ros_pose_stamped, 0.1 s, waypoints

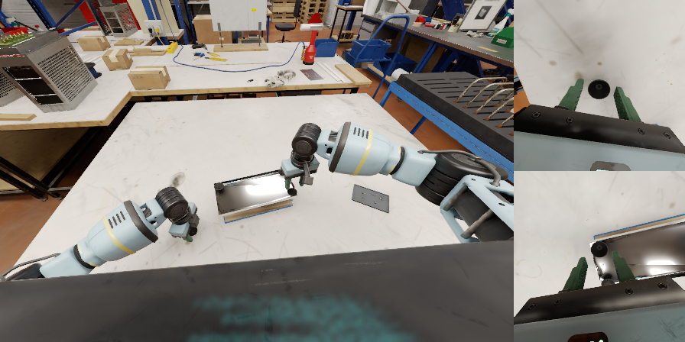R 474 -172 154, 1 0 -100, -19 98 0, 46. L 384 220 19, -1 0 -100, 98 -18 -1, 56. Base. Camera 112 -6 663, 65 -5 -76, -8 -100 0
right_pose: {position: {x: 0.4742, y: -0.1718, z: 0.1545}, orientation: {x: -0.096, y: 0.995, z: -0.001, w: 0.003}}
right_gripper: {position: 0.0457}
left_pose: {position: {x: 0.3836, y: 0.2204, z: 0.0189}, orientation: {x: -0.767, y: -0.642, z: 0.002, w: 0.002}}
left_gripper: {position: 0.0562}
base: {forward: 0.0000, left: 0.0000, turn_left: 0.000}

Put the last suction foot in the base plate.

right_pose: {position: {x: 0.4741, y: -0.1720, z: 0.1542}, orientation: {x: -0.099, y: 0.995, z: 0.002, w: 0.004}}
left_pose: {position: {x: 0.3836, y: 0.2204, z: 0.0213}, orientation: {x: -0.767, y: -0.642, z: 0.001, w: 0.002}}
left_gripper: {position: 0.0003}
base: {forward: 0.0003, left: 0.0000, turn_left: 0.000}
